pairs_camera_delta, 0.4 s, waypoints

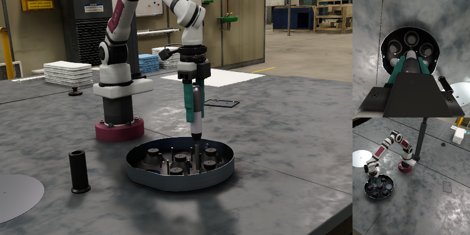R 48 -6 1023, 5 96 27, -60 25 -76, 35. Camera 435, -5 -96 -27

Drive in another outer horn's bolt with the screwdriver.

position x=-2 y=+2 z=-2 rotation rx=-0.4 ry=-0.1 rz=+0.5 grip=-35
